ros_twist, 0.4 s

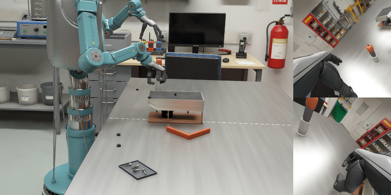R 396 -234 869, 5 0 -100, 99 14 5, 15, tips 17 25 107, 17 68 108, 7 43 74. L 440 222 1061, 0 0 -100, -90 43 0, 96, tips 15 12 123, 21 -106 124, 4 -106 125. Base. Camera -12 -2102 1323, 18 95 -26, 98 -18 2

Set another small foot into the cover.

right_twist: {linear: {x: 0.014, y: 0.195, z: -0.026}, angular: {x: 0.00, y: 0.00, z: 0.69}}
right_gripper: {position: 0.015}
right_thumb: {thumb_x: 0.000, thumb_y: 0.000, thumb_z: 0.000}
right_index: {index_x: 0.000, index_y: 0.000, index_z: 0.000}
right_middle: {middle_x: 0.000, middle_y: 0.000, middle_z: 0.000}
left_twist: {linear: {x: -0.064, y: 0.180, z: -0.072}, angular: {x: 0.00, y: 0.00, z: -0.28}}
left_gripper: {position: 0.096}
left_thumb: {thumb_x: 0.000, thumb_y: 0.000, thumb_z: 0.000}
left_index: {index_x: 0.000, index_y: 0.000, index_z: 0.000}
left_middle: {middle_x: 0.000, middle_y: 0.000, middle_z: 0.000}
cmd_vel: {linear: {x: 0.000, y: 0.000}, angular: {z: 0.000}}
